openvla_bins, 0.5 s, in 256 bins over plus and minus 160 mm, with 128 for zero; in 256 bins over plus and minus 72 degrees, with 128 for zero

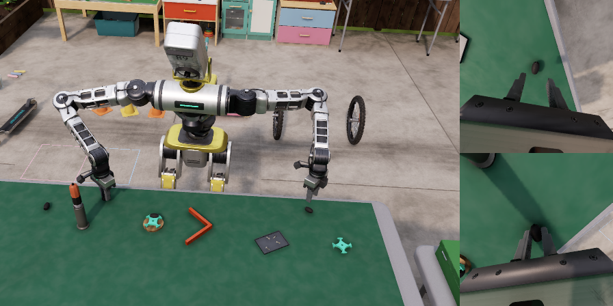R -520 179 1758, -5 78 62, -74 -44 50, 21. L 339 177 1729, -4 78 62, 63 -46 62, 42. Base. Camera 1286, 5 -78 -62

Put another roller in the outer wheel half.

159 116 93 124 120 113 36 128 128 128 128 128 128 98 128 128 128
